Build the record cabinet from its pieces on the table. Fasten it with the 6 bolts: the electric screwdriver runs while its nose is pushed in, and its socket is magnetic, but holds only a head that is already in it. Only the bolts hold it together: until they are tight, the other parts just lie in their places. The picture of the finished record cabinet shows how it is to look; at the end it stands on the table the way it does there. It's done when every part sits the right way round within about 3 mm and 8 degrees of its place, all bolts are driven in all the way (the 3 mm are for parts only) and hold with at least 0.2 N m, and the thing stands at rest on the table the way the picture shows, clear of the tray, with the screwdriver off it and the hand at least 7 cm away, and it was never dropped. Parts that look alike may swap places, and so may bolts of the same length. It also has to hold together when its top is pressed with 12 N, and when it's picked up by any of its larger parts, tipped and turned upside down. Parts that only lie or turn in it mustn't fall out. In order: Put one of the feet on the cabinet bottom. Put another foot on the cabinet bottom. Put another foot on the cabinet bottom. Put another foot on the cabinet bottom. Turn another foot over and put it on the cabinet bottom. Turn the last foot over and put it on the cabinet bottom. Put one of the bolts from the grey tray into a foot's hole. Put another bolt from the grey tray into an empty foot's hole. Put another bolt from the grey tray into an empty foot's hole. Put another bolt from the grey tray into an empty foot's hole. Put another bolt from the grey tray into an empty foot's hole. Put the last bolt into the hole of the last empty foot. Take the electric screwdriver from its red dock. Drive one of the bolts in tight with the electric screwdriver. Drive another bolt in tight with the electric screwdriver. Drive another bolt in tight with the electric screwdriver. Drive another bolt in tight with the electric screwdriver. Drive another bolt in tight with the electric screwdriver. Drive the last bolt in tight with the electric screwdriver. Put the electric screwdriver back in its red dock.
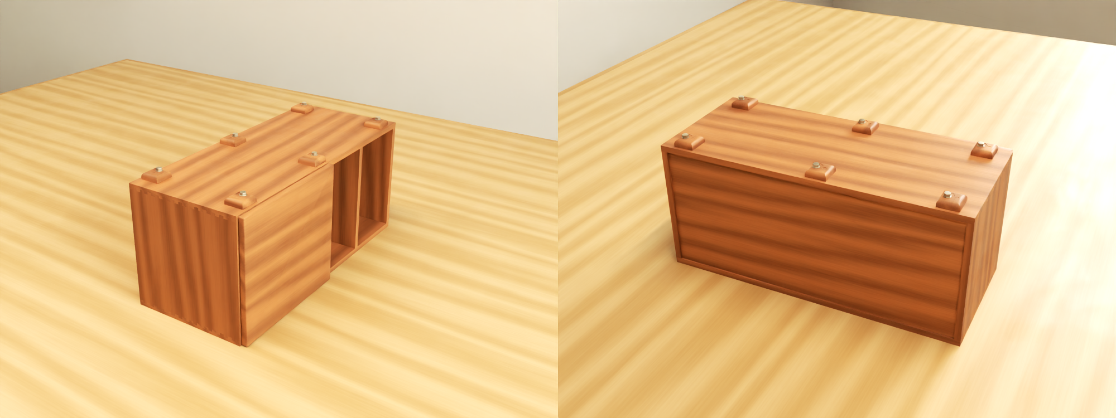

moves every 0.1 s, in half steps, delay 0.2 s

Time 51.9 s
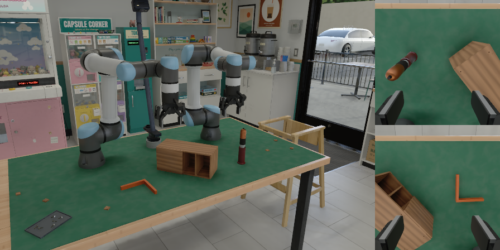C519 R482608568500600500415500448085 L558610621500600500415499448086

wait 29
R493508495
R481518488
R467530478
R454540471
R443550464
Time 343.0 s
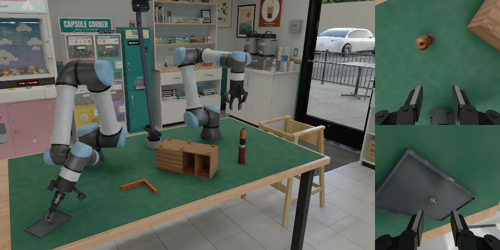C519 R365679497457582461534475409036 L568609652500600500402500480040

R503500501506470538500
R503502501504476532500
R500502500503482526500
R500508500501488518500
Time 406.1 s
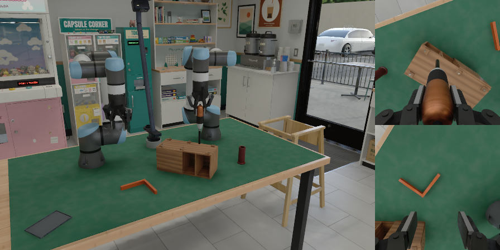C519 R424609565500600500405500532055 L514601600500600499402500478033

L443512516501502502500
L459518512
L476522507500502500500
L490520503
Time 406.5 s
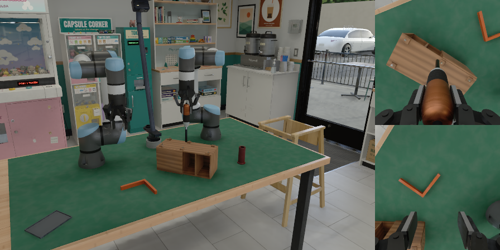C519 R424609565500600500405500532055 L498601604500600500402500479033

L500512500
hold
hold
L501498502
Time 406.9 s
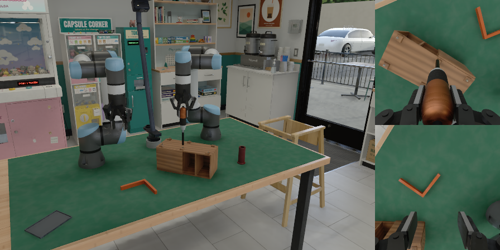C519 R424609565500600500405500532055 L495606605500600500402500480033

hold
L500498500
hold
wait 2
L501500502
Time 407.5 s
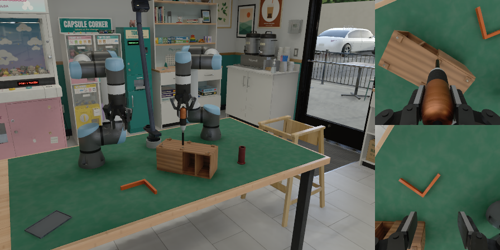C519 R424609565500600500405500532055 L495606605500600500402500480033

L500502504
L500504504
L499506507
L499508507
L499506507
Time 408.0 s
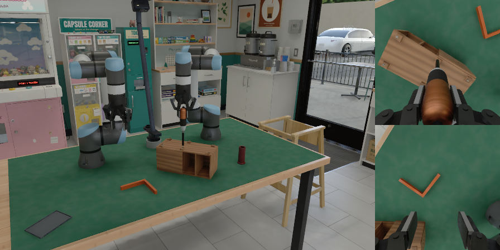C519 R424609565500600500405500532055 L495607606500600500402500480033

L500504504
L499504503
hold
L500502500
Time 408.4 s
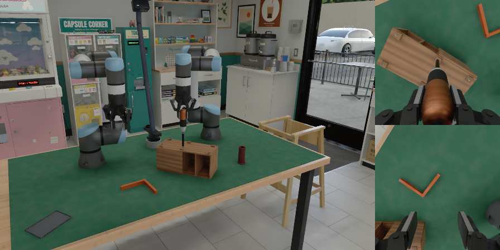C519 R424609565500600500405500532055 L495608608500600500402500480033

L500502500
hold
L500500500
L500502500
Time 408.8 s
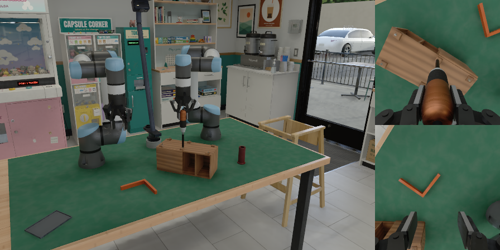C519 R424609565500600500405500532055 L495609608500600500402500480033

hold
L500502500
hold
L500502500
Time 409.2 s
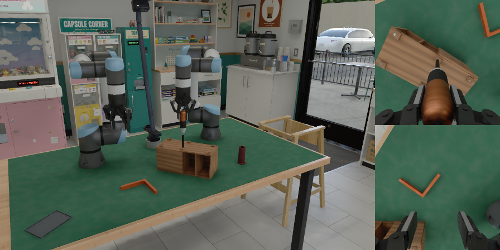C519 R424609565500600500405500532055 L495610608500600500402500480033

L500498500
hold
hold
hold
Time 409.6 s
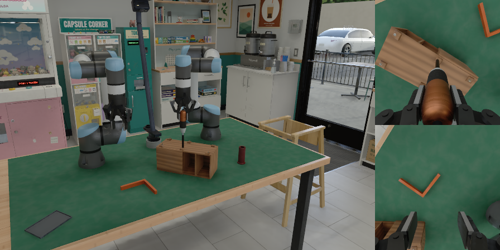C519 R424609565500600500405500532055 L495610608500600500402500480033

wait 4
L500500500
hold
L500504500
L500506500
hold
L500508500
hold
L500508500
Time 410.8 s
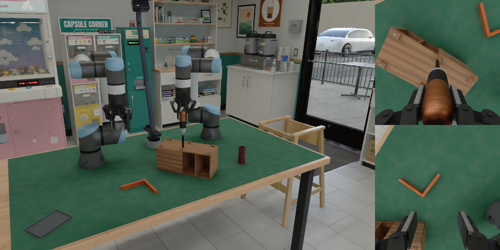C519 R424609565500600500405500532055 L495610608500600500402500480033

hold
L500508500
hold
L501508502
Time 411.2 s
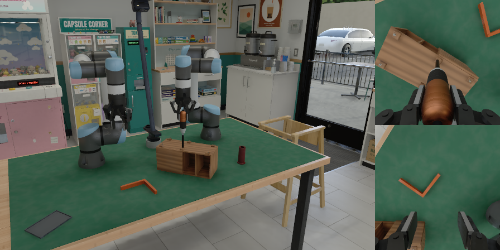C519 R424609565500600500405500532055 L495611608500600500402500480033

hold
L500508500
L500508500
hold
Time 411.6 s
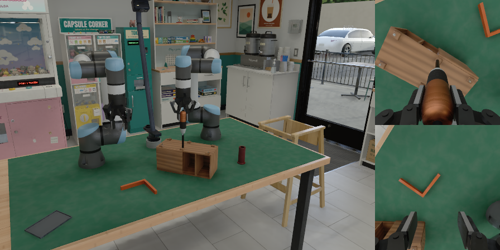C519 R424609565500600500405500532055 L495611608500600500402500480033

hold
L500508500
hold
hold
